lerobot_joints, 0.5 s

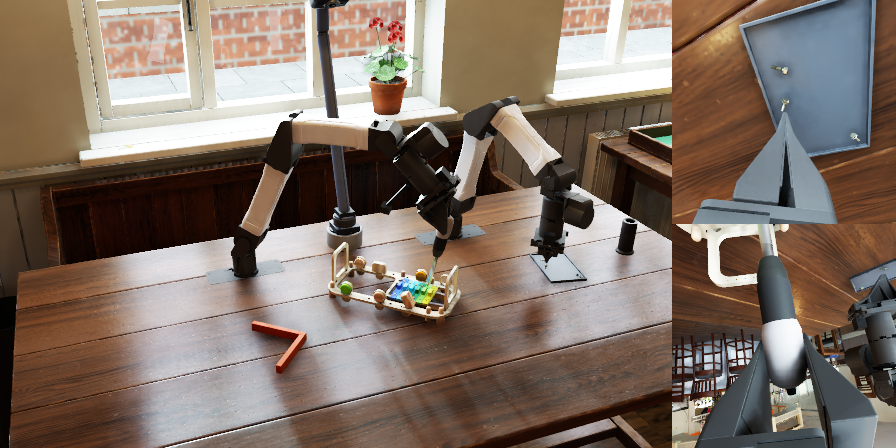R joints 53 24 66 46 90 0, 369 105 201, 42 55 -72, -80 60 0, 34. L joints -20 14 109 57 90 -58, 328 437 32, 0 0 -100, 62 78 0, 0. Camera 1708 -642 952, -84 30 -44, 34 94 -1
{"right_j1.pos": 52.6, "right_j2.pos": 23.8, "right_j3.pos": 66.0, "right_j4.pos": 46.2, "right_j5.pos": 89.7, "right_j6.pos": -0.2, "right_grip.pos": 45, "left_j1.pos": -20.0, "left_j2.pos": 14.1, "left_j3.pos": 109.2, "left_j4.pos": 56.7, "left_j5.pos": 90.0, "left_j6.pos": -58.3, "left_grip.pos": 0}

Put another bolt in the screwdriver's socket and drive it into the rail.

{"right_j1.pos": 52.5, "right_j2.pos": 23.2, "right_j3.pos": 68.5, "right_j4.pos": 44.2, "right_j5.pos": 89.6, "right_j6.pos": -0.3, "right_grip.pos": 32, "left_j1.pos": -19.6, "left_j2.pos": 14.5, "left_j3.pos": 111.3, "left_j4.pos": 54.2, "left_j5.pos": 90.0, "left_j6.pos": -59.3, "left_grip.pos": 0}
